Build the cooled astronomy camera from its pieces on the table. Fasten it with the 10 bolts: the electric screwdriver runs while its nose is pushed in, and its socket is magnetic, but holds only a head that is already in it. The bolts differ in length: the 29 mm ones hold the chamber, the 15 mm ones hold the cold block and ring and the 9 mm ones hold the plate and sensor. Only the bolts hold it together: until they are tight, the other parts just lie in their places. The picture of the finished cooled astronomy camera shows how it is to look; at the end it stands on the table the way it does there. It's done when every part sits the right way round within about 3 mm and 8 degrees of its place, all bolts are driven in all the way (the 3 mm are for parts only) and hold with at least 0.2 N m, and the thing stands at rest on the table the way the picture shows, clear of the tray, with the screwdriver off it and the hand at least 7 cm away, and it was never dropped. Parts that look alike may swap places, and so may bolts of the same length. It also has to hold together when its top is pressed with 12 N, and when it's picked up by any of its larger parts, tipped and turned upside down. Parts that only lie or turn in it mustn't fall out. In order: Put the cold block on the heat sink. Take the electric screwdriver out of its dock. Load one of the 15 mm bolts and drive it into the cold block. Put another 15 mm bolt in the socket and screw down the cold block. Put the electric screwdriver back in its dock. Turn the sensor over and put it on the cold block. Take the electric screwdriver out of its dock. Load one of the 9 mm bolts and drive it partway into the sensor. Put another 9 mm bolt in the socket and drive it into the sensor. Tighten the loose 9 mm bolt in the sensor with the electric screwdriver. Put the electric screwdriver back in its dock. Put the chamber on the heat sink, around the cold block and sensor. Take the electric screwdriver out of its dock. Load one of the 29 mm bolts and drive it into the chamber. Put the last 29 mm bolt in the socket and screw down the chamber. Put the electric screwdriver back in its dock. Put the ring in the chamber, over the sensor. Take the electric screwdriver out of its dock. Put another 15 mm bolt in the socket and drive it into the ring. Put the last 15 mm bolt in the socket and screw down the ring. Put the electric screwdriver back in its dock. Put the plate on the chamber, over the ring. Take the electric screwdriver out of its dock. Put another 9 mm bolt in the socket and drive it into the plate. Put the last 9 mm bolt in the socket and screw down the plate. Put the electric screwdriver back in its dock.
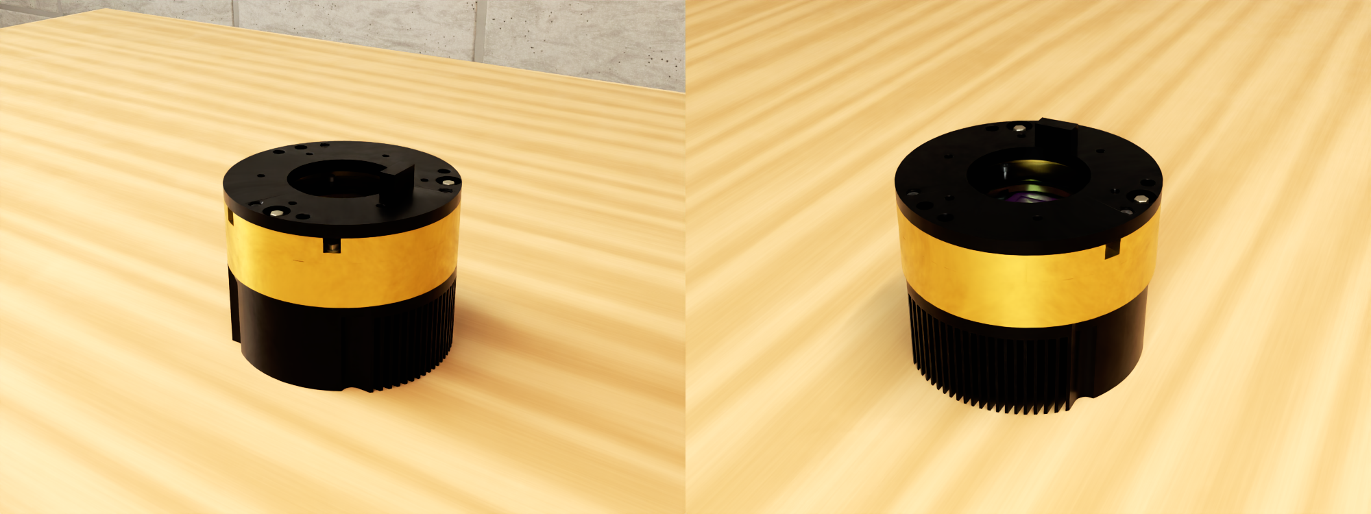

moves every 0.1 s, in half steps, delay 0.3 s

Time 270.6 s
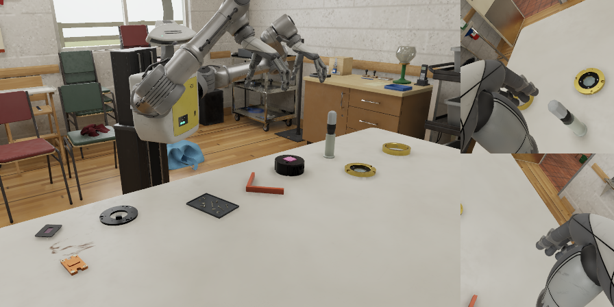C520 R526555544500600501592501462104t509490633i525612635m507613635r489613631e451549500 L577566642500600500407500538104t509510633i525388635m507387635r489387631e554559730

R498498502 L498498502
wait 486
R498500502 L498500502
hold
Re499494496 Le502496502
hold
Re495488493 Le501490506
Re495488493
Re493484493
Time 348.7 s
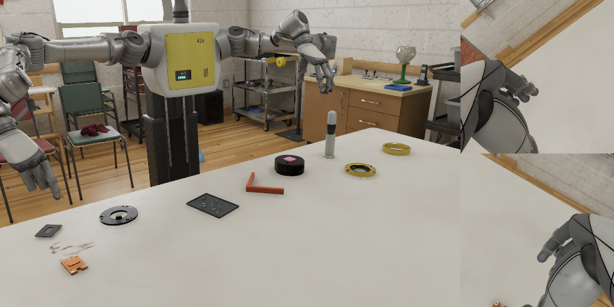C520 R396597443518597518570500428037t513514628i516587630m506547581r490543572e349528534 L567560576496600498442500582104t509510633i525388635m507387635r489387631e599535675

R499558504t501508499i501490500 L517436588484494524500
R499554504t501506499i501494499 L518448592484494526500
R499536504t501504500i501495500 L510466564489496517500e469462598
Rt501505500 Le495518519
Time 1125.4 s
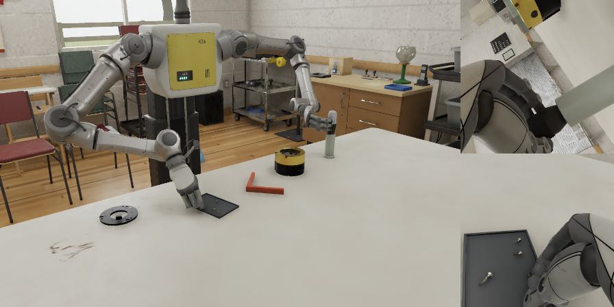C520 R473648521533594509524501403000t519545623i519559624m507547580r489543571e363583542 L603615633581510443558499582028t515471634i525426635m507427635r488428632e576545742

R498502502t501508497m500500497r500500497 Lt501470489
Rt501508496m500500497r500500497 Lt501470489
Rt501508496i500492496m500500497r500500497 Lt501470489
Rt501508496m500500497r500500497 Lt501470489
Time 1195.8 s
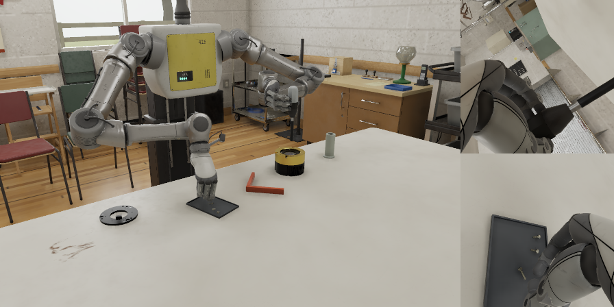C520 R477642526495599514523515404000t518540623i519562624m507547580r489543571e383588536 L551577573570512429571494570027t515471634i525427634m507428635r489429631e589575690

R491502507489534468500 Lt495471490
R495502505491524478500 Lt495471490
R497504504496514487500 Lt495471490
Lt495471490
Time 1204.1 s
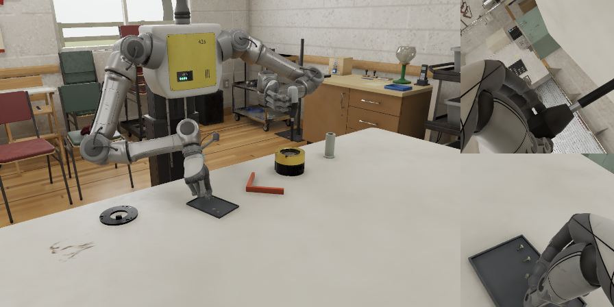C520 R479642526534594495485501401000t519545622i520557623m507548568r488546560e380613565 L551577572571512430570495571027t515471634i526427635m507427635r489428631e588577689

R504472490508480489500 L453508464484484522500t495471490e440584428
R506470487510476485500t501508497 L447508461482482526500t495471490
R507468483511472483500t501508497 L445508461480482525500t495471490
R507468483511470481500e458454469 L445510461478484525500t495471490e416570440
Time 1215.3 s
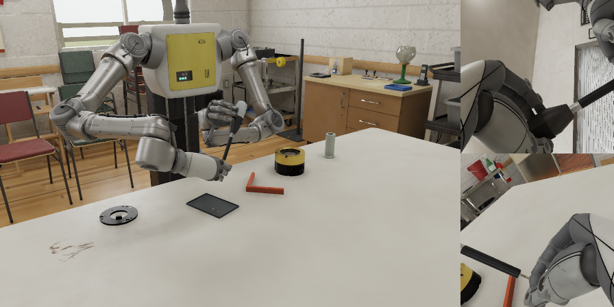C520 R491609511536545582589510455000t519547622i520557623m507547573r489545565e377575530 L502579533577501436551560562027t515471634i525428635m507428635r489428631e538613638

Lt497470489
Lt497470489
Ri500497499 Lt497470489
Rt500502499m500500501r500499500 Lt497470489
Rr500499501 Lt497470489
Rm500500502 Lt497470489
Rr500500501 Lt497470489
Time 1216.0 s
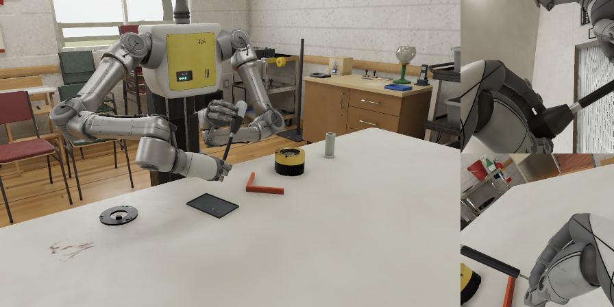C520 R491609511536545582589510455000t519547622i520556624m507547574r489544566e378576530 L502579533577501436551560562027t515471634i525428635m507428635r489428631e538613638

Rr500500501 Lt497470489
Lt497470489
Lt497470489
Lt497470489
Lt497470489
Lt497470489
Lt497470489
Lt497470489
Lt497470489
Lt497470489
Lt497470489
Lt497470489
Lt497470489
Lt497470489
Lt497470489
Lt497470489
Lt497470489m499507497
Ri500498499 L503496505t497470489
Rt500499500i500501499m499500502r500500502 L509494507t497470489
Rt499495500i499504500m499499504r500499504 L521492511499502496500t497470490
Rt499493500i499505500m499500505r500499504 L539490512501504492500t497470490
Rm500500502 L560494515502508486500t497470490
Rm500501502 L580500522505510483500t497470490e599464544
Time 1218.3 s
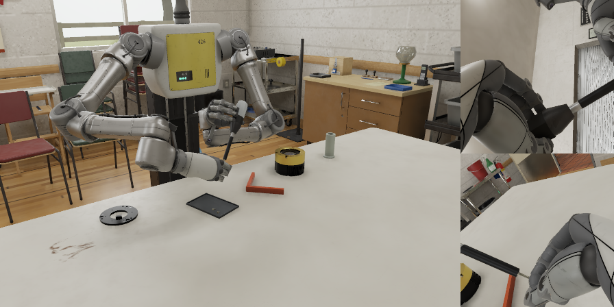C520 R491609511536545582589510455000t519546622i520556624m507547575r489544567e378576530 L503579533577501436551560562027t515471634i525428635m507428635r489428631e538613639

R503498507m500500501 L591504528507512479500t497470489
R508500513500498500500i500501500 L594504535509512479500t497470489
R517504523500496500500 L592504545511512479500t497470489m500507498e605434579
R531508537500494500500 L590504556513510480500t497470489
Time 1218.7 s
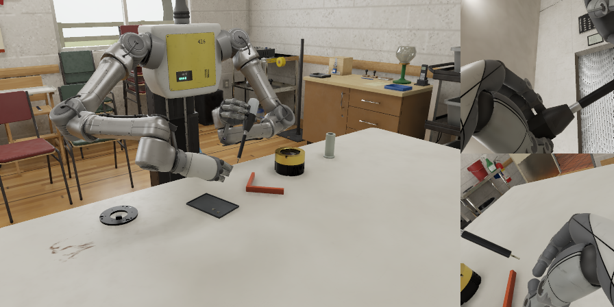C520 R491609511536545582589510455000t518540622i519561624m507547580r489543571e378576530 L517579537572495431561552560027t515471634i525428635m507428634r489428631e559606649

R543512551500490500500 L585504566515508480500t497470490
R555516563500488500500 L576504574517506482500t497470490e572422596
R562520570500486500500 L568504581519504485500t497470489
R565522575500486500500 L561504588520502487500t497470489
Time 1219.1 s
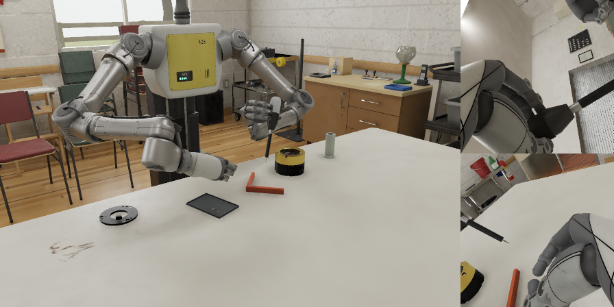C520 R496611516533544583591510459000t518539622i519562624m507547580r489543571e382578530 L536580546565491424573536558027t515471634i525427635m507427635r489428631e579592668

R565522577500486500500 L552504593520500489500t497470489e535418601
R563522575500486500500 L542502597518498491500t497470489
R564524573500486500500e570520505 L533504598517496493500t497470489
R566524573500486498500 L525504599519494495500t497471490i498515495
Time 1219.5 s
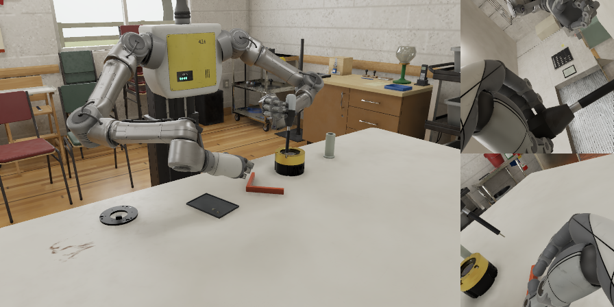C520 R507615529525544586594510467000t518539622i519562624m507547580r489543571e390582530 L548581561562495421578521559027t515471634i525427635m507427635r489428631e588579685

R564524571500486498500 L519502598517492495500t497471490e500422579
R564526573500486500500 L513500599515490496500t497471490
R560524572500486500500 L509502597512490498500t497471489
R553522565500488500500 L505508586512490498500t497471490
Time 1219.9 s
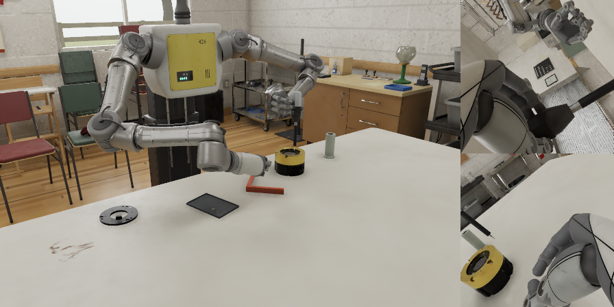C520 R521621545516543589597510478000t518539622i519562624m507547580r489543571e405587532 L556583582563502422578508563027t515471634i525427635m507427635r489428631e592561706

R543516551500492500500 L501514569509492497500t497471490
R527512537500494500500 L499522546506494499500t497471490
R515506521 L498524526t497471490
R507502509 L496520510500496500500t497471490
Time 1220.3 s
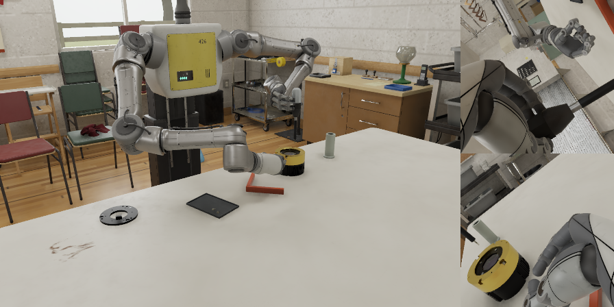C520 R535627561505542590599511489000t518539622i519562624m507547580r489543571e423592537 L559585604568510427573499568027t515471634i525427635m507427635r489428631e588543723

L498512502t497471490
Lt497471490
L496498501t497471490
R496498501 Lt497471490
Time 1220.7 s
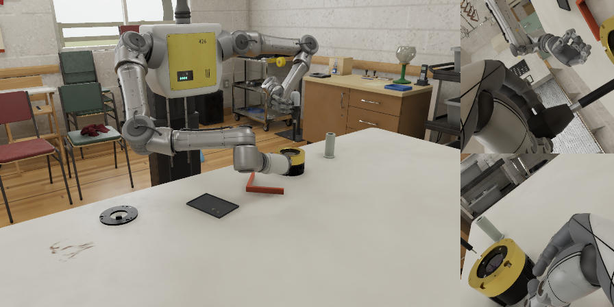C520 R538628565503542591599511491000t518539622i519562624m507547580r489543571e426592539 L559589609570511429572497570027t515471634i525427635m507427635r489428631e588544725

Lt497471490
Lt497471490
Lt497471490
Lt497471490
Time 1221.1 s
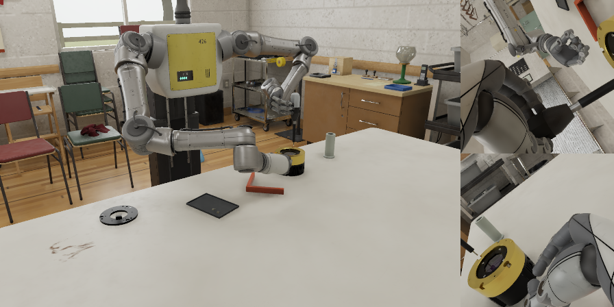C520 R538628565504542591599511491000t518539622i519562624m507547580r489543571e426592539 L559590609570511429571497570027t515471634i525427635m507427635r489428631e587545725

Lt497471490
Lt497471490
Lt497471490
Lt497471490
Lt497471490
Lt497471490
Lt497471490
Lt497471490
Lt497471490
Lt497471490
Lt497471490
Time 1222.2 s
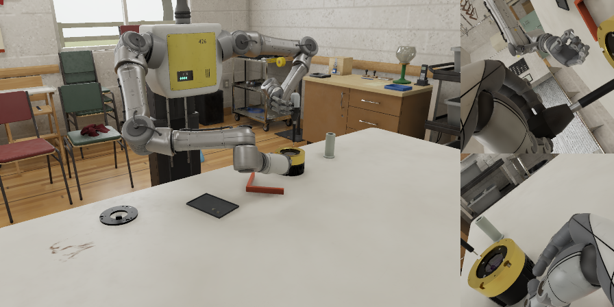C520 R538628565504542590599511491000t518539622i519562624m507547580r489543571e426592539 L559590609570511429571498570027t515471634i525427635m507427635r489428631e587545725

Lt497471490
Lt497471490
Lt497471490
Lt497471490
Lt497471490r501505499
Lt497471490
Lt497471490
Lt497471490
Lt497471490
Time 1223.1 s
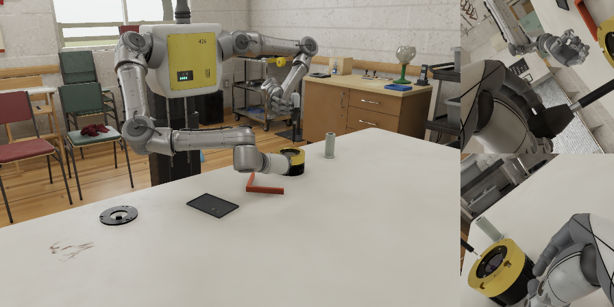C520 R538628565504542590599511491000t518539622i519562624m507547580r489543571e426592539 L559590609570511429571497570027t515471634i525427635m507427635r489428631e587545725

Lt497471490
Lt497471490
Lt497471490
Lt497471490
Lt497471490
Lt497471490
Lt497471490
Lt497471490
L496502499502500500500t497471490
L496506497t497471490
L496508497504500501500t497471490
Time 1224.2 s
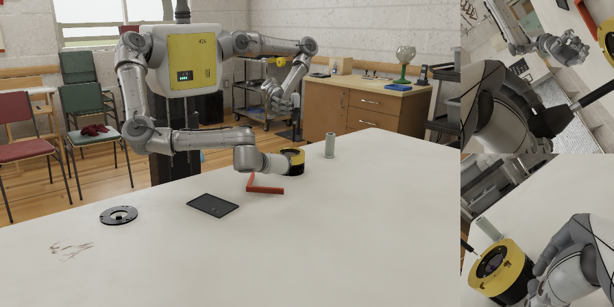C520 R538628565504542590599511491000t518539622i519562624m507547580r489543571e426592539 L559590609570511429571498570027t515471634i525427635m507427635r489428632e587545725

L496508499t497471490e505502491
R498498500500498498500e505494495 L496506499t497471490
L496506499t497471490
R498496502500500500500 L496506501t497471490
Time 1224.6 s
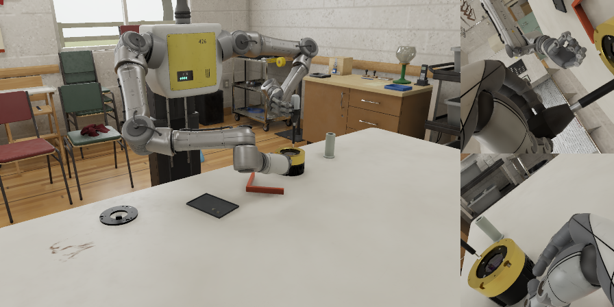C520 R538628565504542590599511491000t518539622i519562624m507547580r489543571e426592539 L559592608570513430571496570027t515471634i525427635m507427635r489428632e587546724

L498506502t497471490
Lt497471490
Lt497471490
R498498500 Lt497471490r499506498
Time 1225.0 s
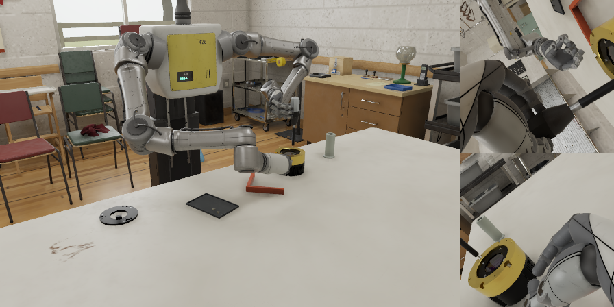C520 R538628565503542590599510492000t518539622i519562624m507547580r489543571e426591538 L559594608570512430571496570027t515471634i525427635m507427635r489428632e588547723

Lt497471490
Lt497471490
Lt497471490i499514496
Lt497471490
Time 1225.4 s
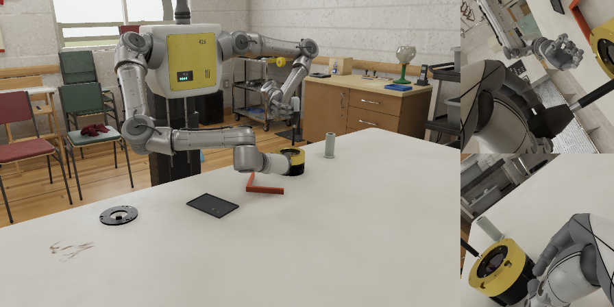C520 R538628565503542591599510492000t518539622i519562624m507547580r489543571e426591538 L559594608570513430571496570027t515471634i525427635m507427635r489428631e588547723

Lt497471490
Lt497471490r501505499
Lt497471490
Lt497471490
Lt497471490
Lt497471490r500506498
Lt497471490
Lt497471490
Lt497471490
Lt497471490
Lt497471490
Lt497471490
Lt497471490
Lt497471490
Lt497471490
Lt497471490
Lt497471490
Lt497471490
Lt497471490
Lt497471490
Lt497471490
Lt497471490
Lt497471490
Lt497471490
Lt497471490
Lt497471490
Lt497471490
Lt498471490
L498496502t498471490
L498494502t498471490
L498494500t498471490
Lt498471490
Lt498471490
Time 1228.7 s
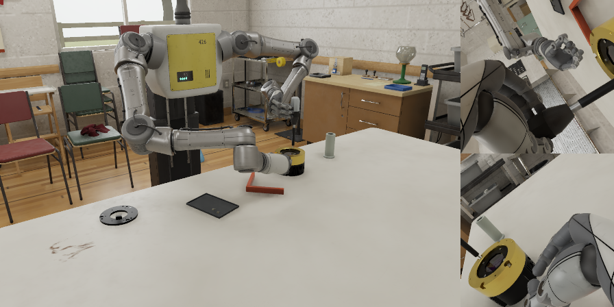C520 R538628565503542591599510492000t518539622i519562624m507547580r489543571e426592538 L559594608570513430571496570027t515471634i526427635m507427635r489428631e588547723

L496498501t498471490
L498500502t498471490
L498502502t498471490
Lt498471490
Lt498471490
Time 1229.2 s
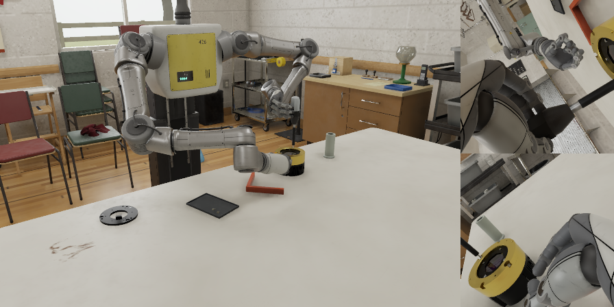C520 R538628565503542591599510492000t518539622i519562624m507547580r489543571e426591538 L559593608570513430571496570027t515471634i526427635m507427635r489428631e588547723

Lt498471490
Lt498471490
Lt498471490
Lt498471490
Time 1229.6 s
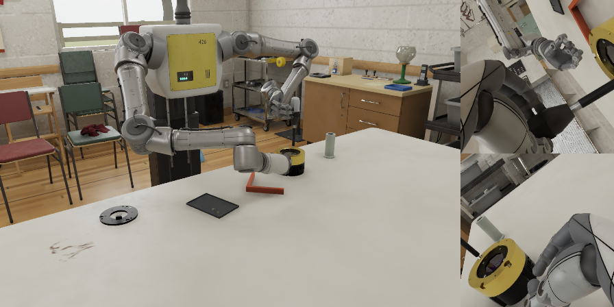C520 R538628565503542591599510492000t518539622i519562624m507547580r489543571e426591538 L559594608570513430571496570027t515471634i526427635m507427635r489428631e588547723

Lt498471490
Lt498471490
Lt498471490
Lt498471490
Lt498471490
Lt498471490
Lt498471490
Lt498471490
Lt498471490
Lt498471490
Lt498471490
Lt498471490
Lt498471490
Lt498471490
Lt498471490
Lt498471490
Lt498471490
Lt498471490
Lt498471490
Lt498471490
Lt498471490
Lt499471490
Lt499471490
Lt499471490
Lt499471490
Lt499471490
Lt499471490
Lt499471490
Lt499471490
Lt499471490
L496500501t499471490
L496504501t499471490
L496508501t499471490
L498506502t499471490
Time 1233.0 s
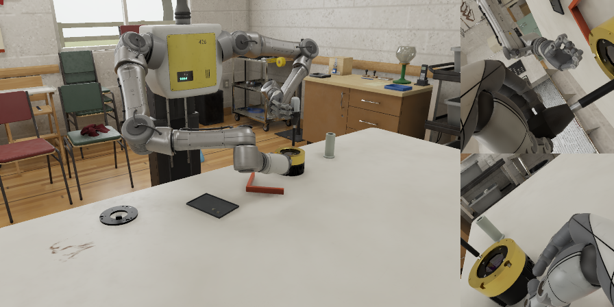C520 R538628565503542591599510492000t518539622i519562624m507547580r489543571e426591538 L559594608570513430571496570027t515471634i526427635m507427635r489428631e588547723

L498504502t499471490
L498502502t499471490
Lt499471490
L498502502t499471490
